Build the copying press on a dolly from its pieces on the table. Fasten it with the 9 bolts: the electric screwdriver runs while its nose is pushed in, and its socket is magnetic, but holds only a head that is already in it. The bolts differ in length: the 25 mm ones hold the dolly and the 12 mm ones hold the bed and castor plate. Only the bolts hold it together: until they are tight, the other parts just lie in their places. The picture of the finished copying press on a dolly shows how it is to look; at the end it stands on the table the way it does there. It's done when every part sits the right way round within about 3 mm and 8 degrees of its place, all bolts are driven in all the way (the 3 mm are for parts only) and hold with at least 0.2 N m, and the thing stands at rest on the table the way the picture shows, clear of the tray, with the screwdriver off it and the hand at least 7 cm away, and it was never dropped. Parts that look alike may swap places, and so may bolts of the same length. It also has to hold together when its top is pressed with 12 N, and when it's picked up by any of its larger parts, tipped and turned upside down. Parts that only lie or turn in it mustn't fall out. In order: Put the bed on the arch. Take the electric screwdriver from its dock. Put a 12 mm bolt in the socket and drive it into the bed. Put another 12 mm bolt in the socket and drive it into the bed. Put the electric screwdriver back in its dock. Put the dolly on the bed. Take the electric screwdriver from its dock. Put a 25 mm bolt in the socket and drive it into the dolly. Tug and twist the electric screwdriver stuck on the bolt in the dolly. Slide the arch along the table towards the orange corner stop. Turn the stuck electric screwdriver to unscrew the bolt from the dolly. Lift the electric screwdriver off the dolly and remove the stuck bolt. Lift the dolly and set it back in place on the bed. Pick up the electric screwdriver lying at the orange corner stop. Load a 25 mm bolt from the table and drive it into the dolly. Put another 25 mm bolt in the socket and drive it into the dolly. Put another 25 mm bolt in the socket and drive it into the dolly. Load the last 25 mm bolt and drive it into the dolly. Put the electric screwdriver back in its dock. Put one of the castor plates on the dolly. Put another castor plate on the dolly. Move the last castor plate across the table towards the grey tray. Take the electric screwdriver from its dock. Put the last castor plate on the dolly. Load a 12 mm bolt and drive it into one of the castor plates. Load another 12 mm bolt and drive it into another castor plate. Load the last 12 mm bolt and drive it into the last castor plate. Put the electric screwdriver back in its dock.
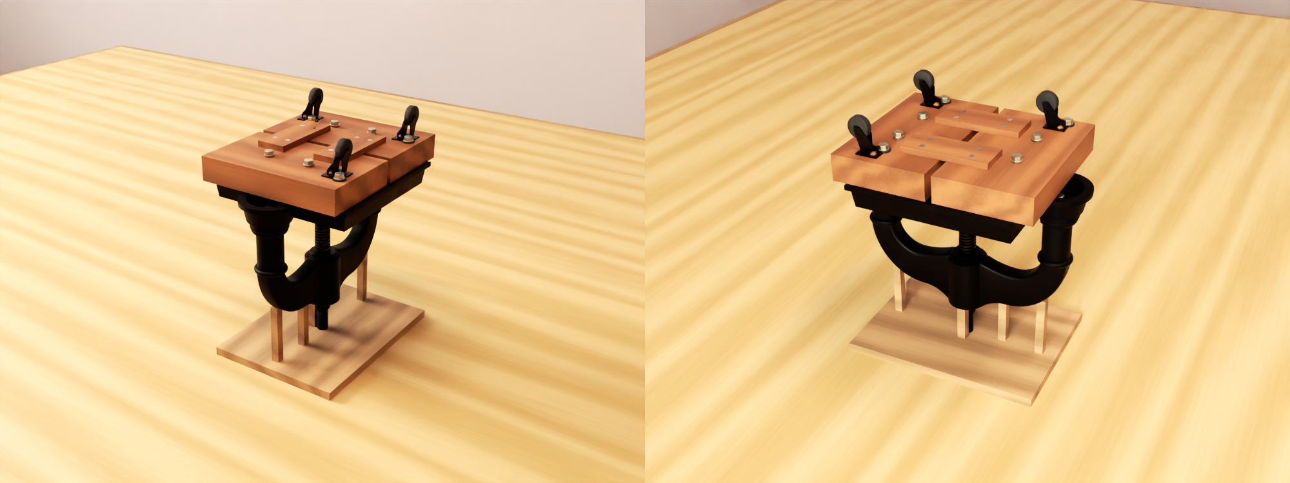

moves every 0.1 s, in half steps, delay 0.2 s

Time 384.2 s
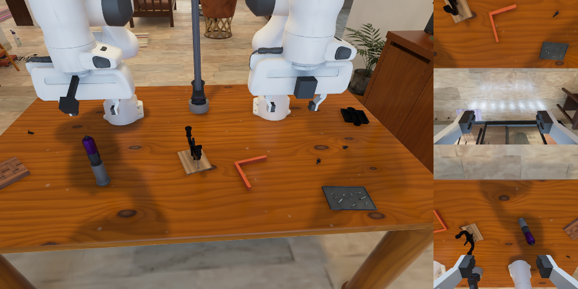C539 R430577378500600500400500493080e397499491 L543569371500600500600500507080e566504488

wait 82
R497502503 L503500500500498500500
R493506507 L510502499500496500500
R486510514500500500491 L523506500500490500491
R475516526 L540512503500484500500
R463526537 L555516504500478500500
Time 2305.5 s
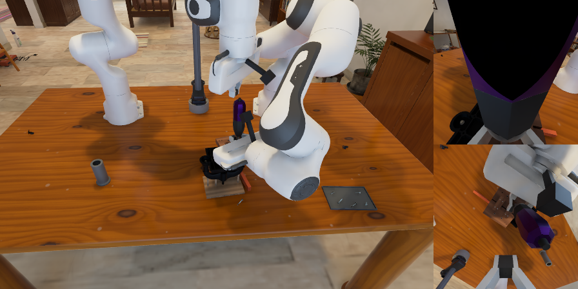C539 R514581410500600500444500417000e417507479 L516611403455518587588493547011e578541448

hold
hold
hold
hold
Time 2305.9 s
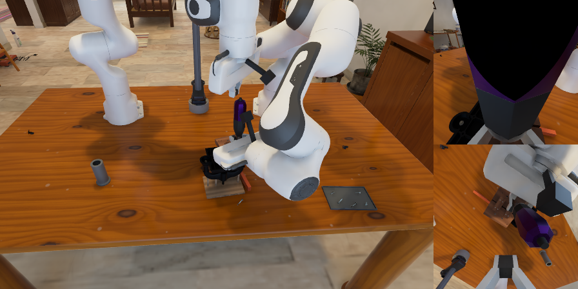C539 R514581410500600500444500417000e417507479 L516611403456519588588493546011e578541447

hold
hold
hold
hold
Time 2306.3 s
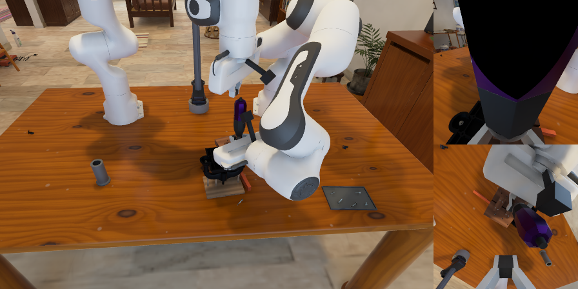C539 R514581410500600500444500417000e417507479 L516611403455519588588493546011e578541448

hold
hold
hold
hold
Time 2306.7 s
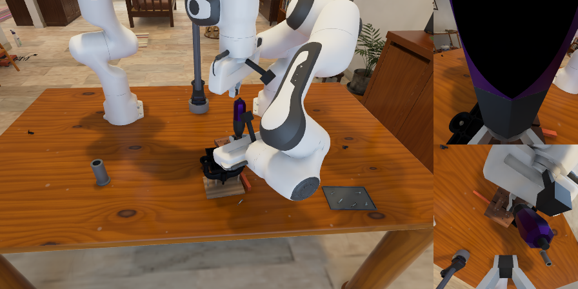C539 R514581410500600500444500417000e417507479 L516611403455519587588493547011e578541448

hold
hold
hold
hold
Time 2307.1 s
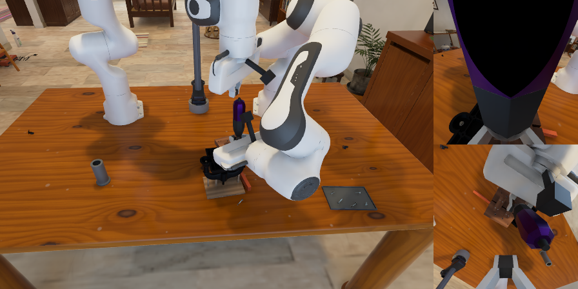C539 R514581410500600500444500417000e417507479 L516611403455518587588493547011e578541448

hold
hold
hold
hold
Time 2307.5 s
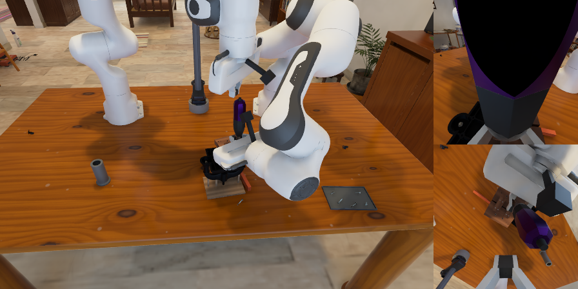C539 R514581410500600500444500417000e417507479 L516611403455518588588492547011e578541448

hold
hold
hold
hold
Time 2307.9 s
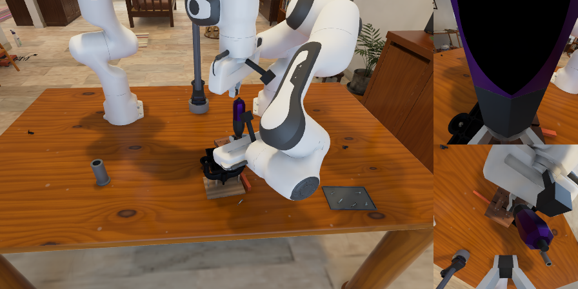C539 R514581410500600500444500417000e417507479 L516611403455518587588493547011e578541448

hold
hold
hold
hold
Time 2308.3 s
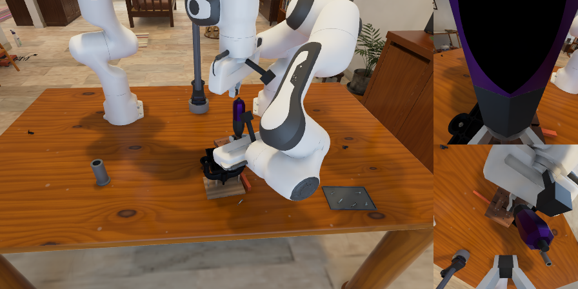C539 R514581410500600500444500417000e417507479 L516611403455518587588492547011e578541448

hold
hold
hold
hold
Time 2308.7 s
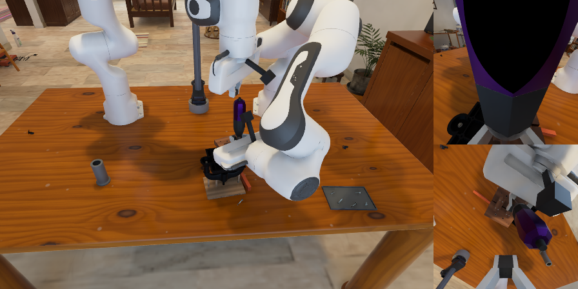C539 R514581410500600500444500417000e417507479 L516611403456519588588492546011e578541447

hold
hold
hold
hold
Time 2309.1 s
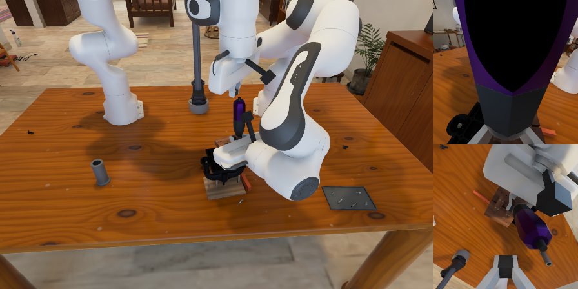C539 R514581410500600500444500417000e417507479 L516611403455518587588492547011e578541448

L501500501
hold
hold
hold
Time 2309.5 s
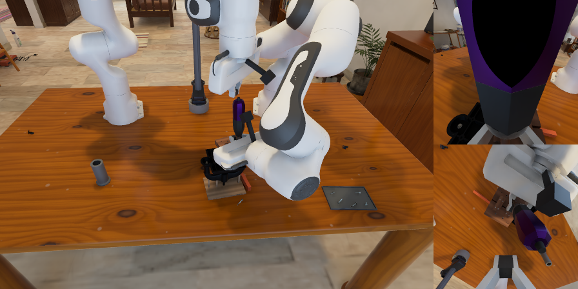C539 R514581410500600500444500417000e417507479 L516611403455519587588492547011e578541448

hold
hold
hold
hold
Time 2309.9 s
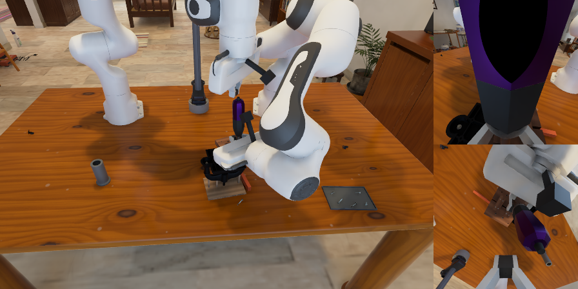C539 R514581410500600500444500417000e417507479 L516611403455518587588492547011e578541448

hold
hold
hold
R503500503499506501500
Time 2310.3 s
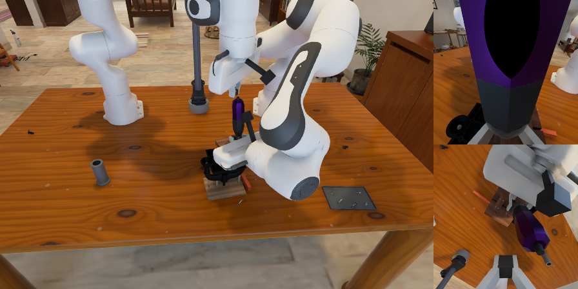C539 R514581410500600500444500417000e417507479 L516611403455518587588492547011e578541448

R507502507499512501500
R513504513500520500500
R517504514500528500500
R521504518500534500500
